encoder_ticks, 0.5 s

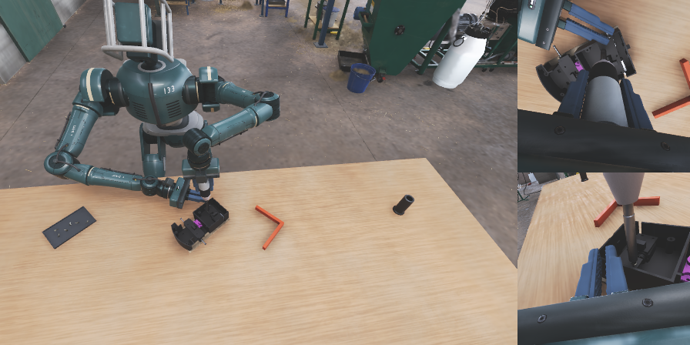R joints 67 20 -97 97 -25 -4 -88, 441 164 67, 24 95 -20, 97 -25 0, 7. L joints 108 39 -97 95 -76 93 -125, 477 172 183, 0 0 -100, 1 100 0, 37. Torso joints 280. Base. Camera 1007 234 863, -64 15 -75, 15 99 6
2812,2280,943,3149,1769,1999,1045,7,3272,2490,945,3129,1184,3106,624,37,280,0,0,2048

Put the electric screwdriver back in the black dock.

2811,2279,937,3143,1770,2002,1045,9,3254,2487,967,3123,1171,3122,291,1,282,0,0,2048
